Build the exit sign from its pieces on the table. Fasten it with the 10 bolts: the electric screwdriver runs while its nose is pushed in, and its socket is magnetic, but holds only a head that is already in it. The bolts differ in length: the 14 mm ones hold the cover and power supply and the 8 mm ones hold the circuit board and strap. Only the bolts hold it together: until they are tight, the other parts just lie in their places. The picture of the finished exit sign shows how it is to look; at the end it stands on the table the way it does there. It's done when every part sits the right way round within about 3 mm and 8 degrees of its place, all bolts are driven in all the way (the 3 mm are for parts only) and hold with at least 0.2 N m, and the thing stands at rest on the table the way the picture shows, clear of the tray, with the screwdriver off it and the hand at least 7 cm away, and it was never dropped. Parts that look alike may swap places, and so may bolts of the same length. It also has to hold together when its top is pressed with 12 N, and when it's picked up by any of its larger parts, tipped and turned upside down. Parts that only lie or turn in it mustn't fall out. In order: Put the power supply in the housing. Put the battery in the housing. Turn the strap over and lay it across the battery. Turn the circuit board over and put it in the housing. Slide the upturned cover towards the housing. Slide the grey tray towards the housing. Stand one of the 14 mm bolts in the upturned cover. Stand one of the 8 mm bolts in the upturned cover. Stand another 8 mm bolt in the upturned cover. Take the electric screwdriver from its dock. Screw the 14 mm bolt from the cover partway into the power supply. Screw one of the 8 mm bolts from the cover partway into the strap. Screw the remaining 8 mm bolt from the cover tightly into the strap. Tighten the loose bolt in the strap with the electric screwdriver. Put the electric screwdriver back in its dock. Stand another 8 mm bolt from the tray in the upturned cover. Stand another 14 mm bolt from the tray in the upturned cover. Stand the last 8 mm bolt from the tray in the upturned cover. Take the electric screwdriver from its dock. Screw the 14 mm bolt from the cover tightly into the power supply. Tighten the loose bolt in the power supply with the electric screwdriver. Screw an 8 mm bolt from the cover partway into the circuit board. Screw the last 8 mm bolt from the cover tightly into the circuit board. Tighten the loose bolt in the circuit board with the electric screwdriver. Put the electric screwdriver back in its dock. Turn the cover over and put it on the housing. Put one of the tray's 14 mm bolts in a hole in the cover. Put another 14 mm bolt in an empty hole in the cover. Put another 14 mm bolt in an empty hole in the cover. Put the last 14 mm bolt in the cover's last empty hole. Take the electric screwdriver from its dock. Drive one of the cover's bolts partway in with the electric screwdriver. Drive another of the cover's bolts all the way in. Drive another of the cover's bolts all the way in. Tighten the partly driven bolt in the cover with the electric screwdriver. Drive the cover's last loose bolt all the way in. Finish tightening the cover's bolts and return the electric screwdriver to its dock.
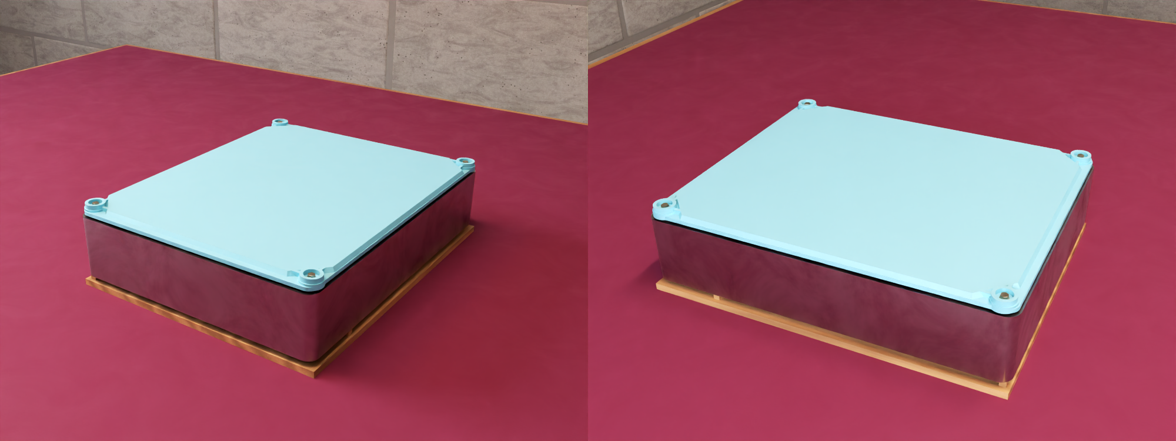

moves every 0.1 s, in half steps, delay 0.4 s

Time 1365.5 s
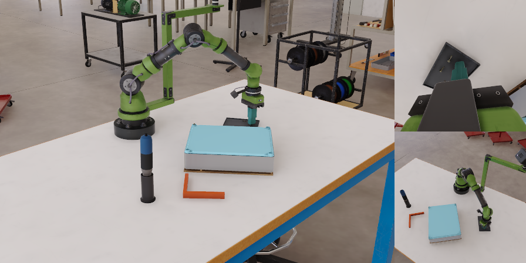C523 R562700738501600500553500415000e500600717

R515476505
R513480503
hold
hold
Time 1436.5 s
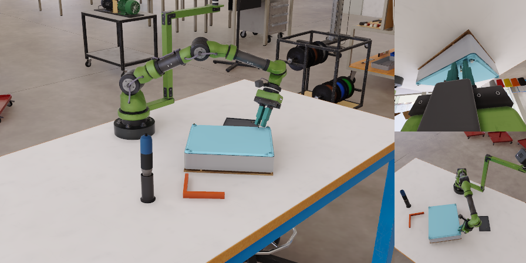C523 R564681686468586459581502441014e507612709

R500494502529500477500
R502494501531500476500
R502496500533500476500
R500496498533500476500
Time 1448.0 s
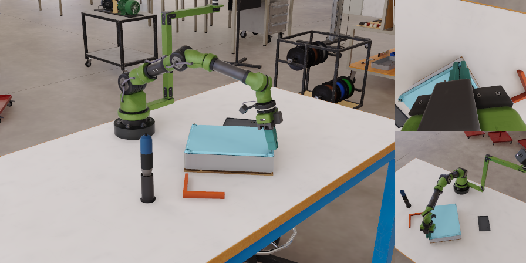C523 R568677626522597487458497409006e491611675

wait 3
R500502500
R500506500
hold
R500504500
R500504500
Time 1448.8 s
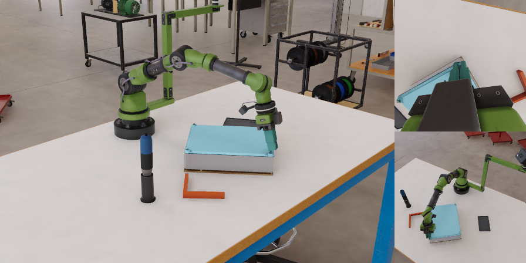C523 R568678626522597487458497409006e491612675

R500504502
R500504502
R502504500
R500504500
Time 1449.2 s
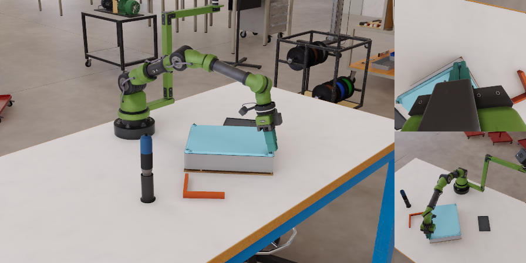C523 R568679626522597487458497409006e491612675

R500504500
hold
R500502500
hold
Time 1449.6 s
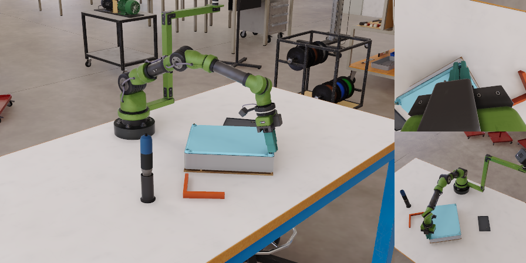C523 R568680627522597487458497409006e491612675

hold
hold
hold
hold
hold
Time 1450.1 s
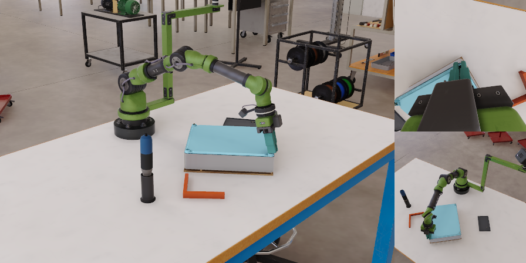C523 R568680627522597487458497409006e491612675

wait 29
R500500500500500500507
hold
hold
hold
hold
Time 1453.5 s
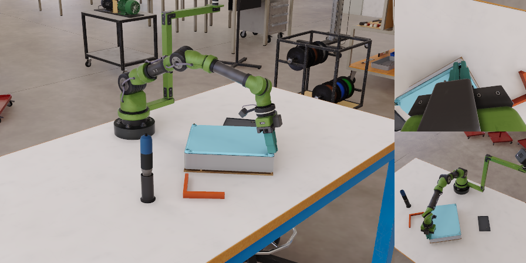C523 R568680627522597487458497409006e491612675

hold
hold
hold
hold
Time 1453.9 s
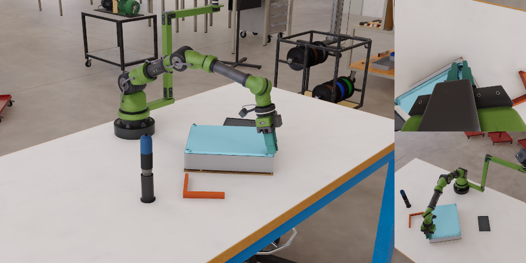C523 R568680627522597487458497409013e491612675

hold
hold
hold
hold
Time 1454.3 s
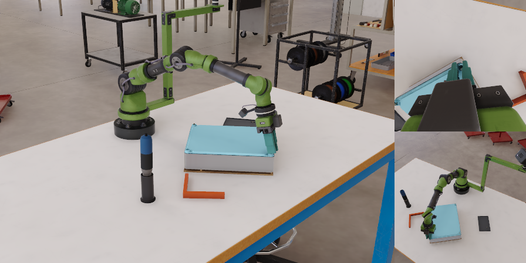C523 R568680627522597487458497409013e491612675

hold
hold
hold
hold
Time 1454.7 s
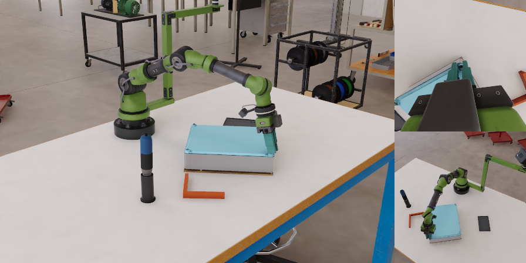C523 R568680627522597487458497409013e491612675

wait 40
R500490500
R500476500500500500503
R500462502
R499454506
R505466530497498497500
R512486561496496493503e479450524
R517498587494494491495
R517500597493494489500
